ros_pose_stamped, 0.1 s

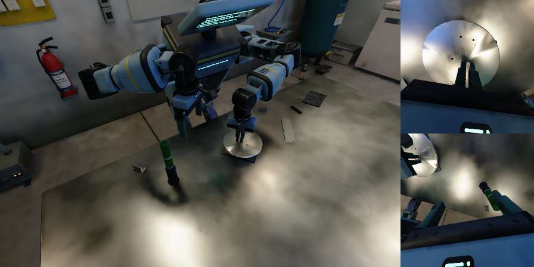R 481 -295 267, 0 0 -100, 58 -82 0, 110. L 479 -65 60, 1 0 -100, -82 -57 -1, 8. Base. Camera 934 -509 674, -65 35 -68, 52 86 -5
right_pose: {position: {x: 0.4809, y: -0.2953, z: 0.2666}, orientation: {x: -0.953, y: -0.303, z: 0.001, w: 0.001}}
right_gripper: {position: 0.1100}
left_pose: {position: {x: 0.4789, y: -0.0648, z: 0.0596}, orientation: {x: -0.886, y: 0.464, z: -0.005, w: 0.002}}
left_gripper: {position: 0.0075}
base: {forward: 0.0000, left: 0.0000, turn_left: 0.000}

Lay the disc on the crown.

right_pose: {position: {x: 0.4806, y: -0.2951, z: 0.2668}, orientation: {x: -0.953, y: -0.303, z: 0.001, w: 0.001}}
left_pose: {position: {x: 0.4774, y: -0.0644, z: 0.0606}, orientation: {x: -0.886, y: 0.464, z: -0.005, w: 0.005}}
left_gripper: {position: 0.0002}
